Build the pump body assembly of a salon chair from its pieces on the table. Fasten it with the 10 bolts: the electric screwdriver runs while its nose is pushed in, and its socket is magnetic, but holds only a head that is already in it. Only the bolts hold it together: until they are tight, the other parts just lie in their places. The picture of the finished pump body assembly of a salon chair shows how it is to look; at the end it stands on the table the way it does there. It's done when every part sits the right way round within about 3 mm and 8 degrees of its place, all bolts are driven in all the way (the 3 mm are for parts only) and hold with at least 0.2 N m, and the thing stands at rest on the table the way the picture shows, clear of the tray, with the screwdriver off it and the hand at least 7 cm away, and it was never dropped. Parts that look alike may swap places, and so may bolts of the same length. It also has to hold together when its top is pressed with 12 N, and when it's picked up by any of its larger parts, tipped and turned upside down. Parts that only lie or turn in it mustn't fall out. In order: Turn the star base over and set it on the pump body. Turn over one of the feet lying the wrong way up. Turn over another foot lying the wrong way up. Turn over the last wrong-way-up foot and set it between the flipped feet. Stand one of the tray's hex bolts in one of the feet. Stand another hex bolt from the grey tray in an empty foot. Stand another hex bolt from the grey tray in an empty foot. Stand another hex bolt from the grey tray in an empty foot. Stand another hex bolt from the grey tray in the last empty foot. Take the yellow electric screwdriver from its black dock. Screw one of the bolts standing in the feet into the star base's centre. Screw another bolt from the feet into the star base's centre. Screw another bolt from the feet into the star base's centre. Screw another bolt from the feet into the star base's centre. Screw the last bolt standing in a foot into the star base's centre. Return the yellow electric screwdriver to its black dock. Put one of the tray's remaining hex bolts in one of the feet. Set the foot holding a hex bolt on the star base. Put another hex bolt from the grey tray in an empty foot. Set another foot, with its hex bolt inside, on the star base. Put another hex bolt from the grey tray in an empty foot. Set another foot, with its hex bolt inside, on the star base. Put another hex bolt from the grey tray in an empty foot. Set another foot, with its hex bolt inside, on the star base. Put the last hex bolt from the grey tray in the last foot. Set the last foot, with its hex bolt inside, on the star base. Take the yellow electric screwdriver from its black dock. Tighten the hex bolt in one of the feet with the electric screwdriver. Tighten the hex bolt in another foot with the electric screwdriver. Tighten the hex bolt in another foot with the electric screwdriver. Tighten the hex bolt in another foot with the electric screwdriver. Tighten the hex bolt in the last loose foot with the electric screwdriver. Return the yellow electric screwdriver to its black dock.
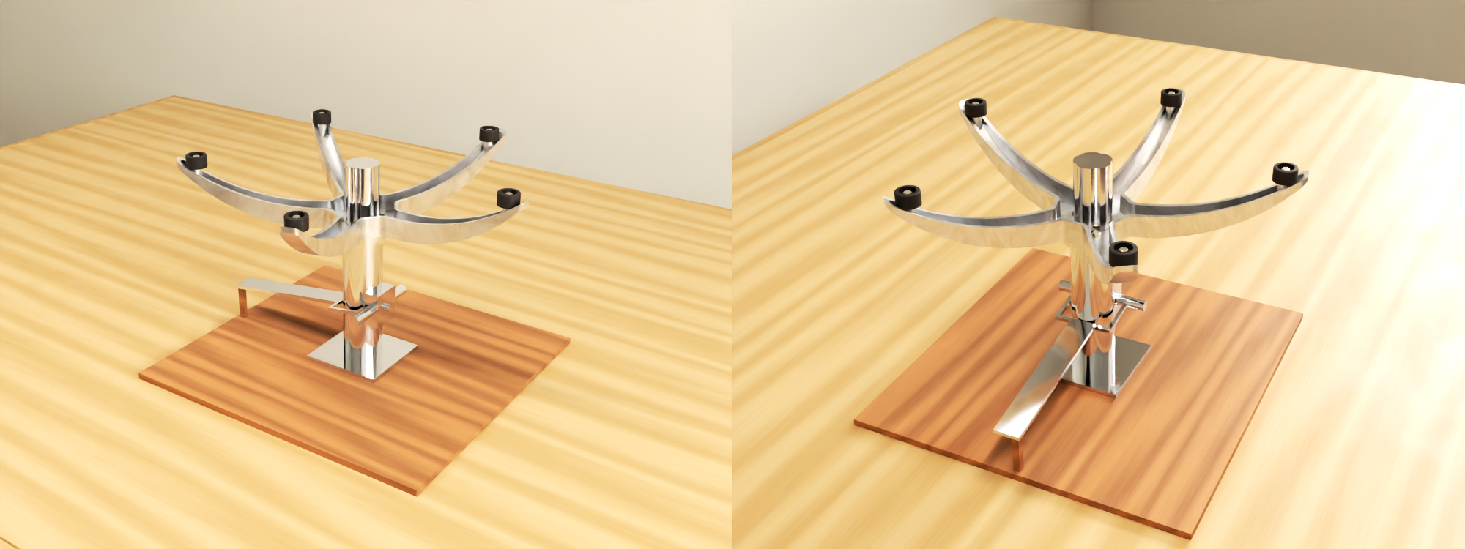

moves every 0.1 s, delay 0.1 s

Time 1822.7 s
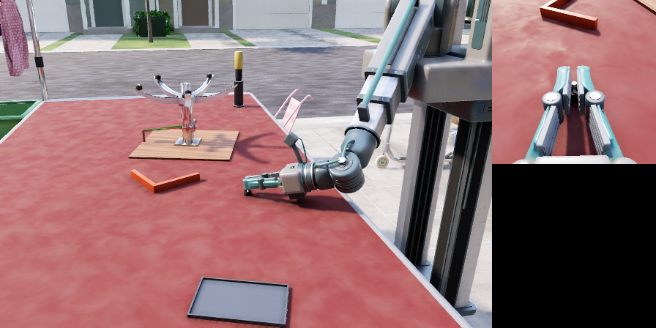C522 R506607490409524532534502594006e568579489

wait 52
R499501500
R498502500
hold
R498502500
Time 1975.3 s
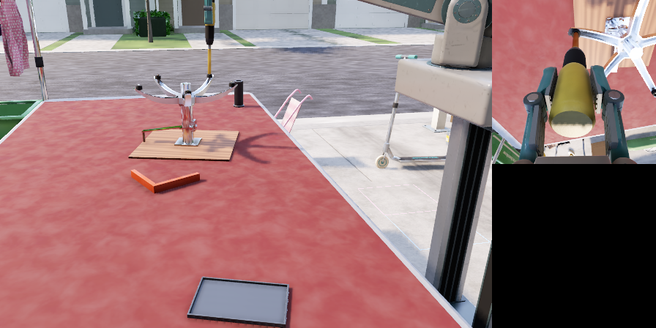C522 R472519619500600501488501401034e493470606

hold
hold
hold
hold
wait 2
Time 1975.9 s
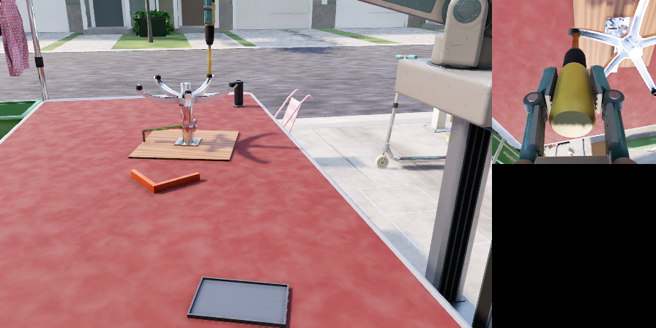C522 R472519619500600501488501401034e493470606

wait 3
R500500500
R500502500
R500503500
R500504500
hold
R499504500
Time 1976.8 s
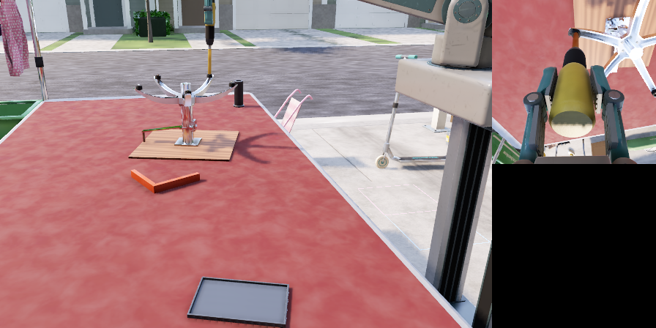C522 R472520619500600501488501401034e493470606

hold
hold
hold
hold
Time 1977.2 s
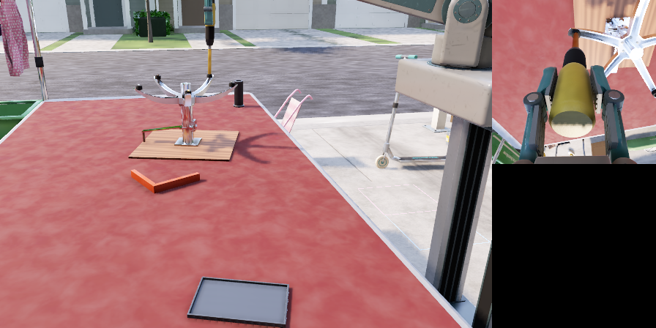C522 R472520619500600501488501401034e493470606

hold
R500504500
hold
hold
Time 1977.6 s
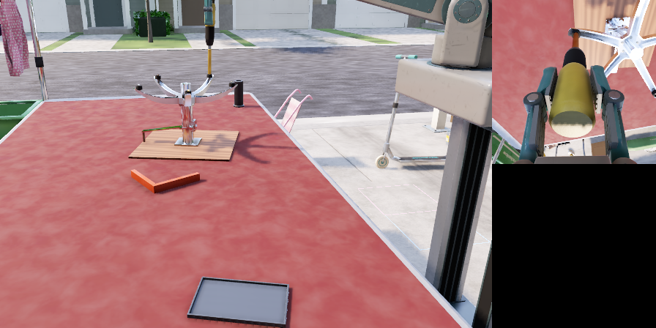C522 R472520619500600501488501401034e493471606

hold
hold
hold
hold
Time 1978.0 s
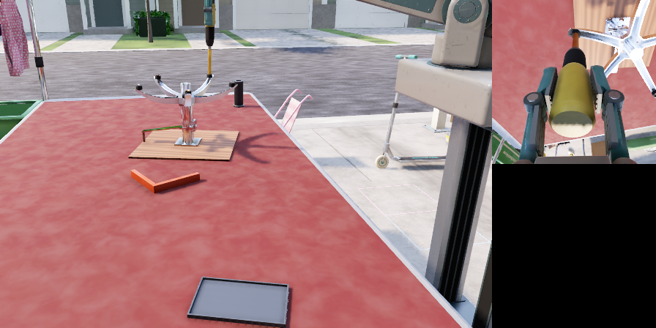C522 R472520619500600501488501401034e493471606

R499503500
R499504500
hold
hold
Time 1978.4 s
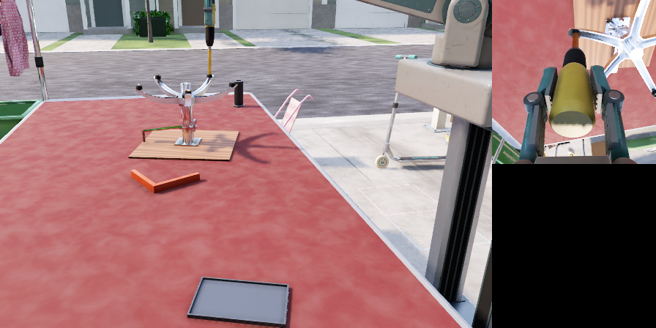C522 R472520619500600501488501401034e493471606

hold
hold
hold
hold
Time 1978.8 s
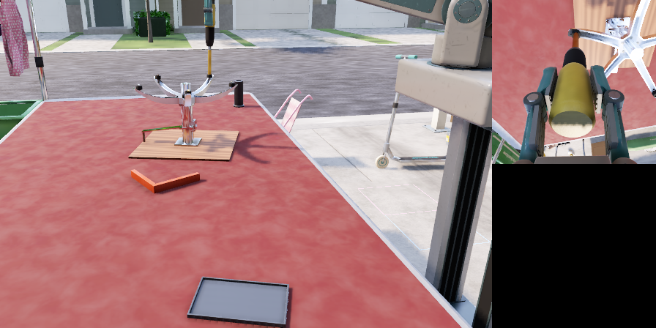C522 R472521619500600501488501401034e493471606

R500504500
hold
hold
hold
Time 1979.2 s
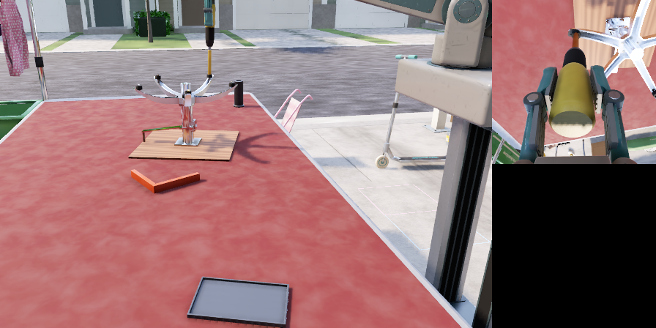C522 R472521619500600501488501401034e493471606

hold
hold
hold
R499504500
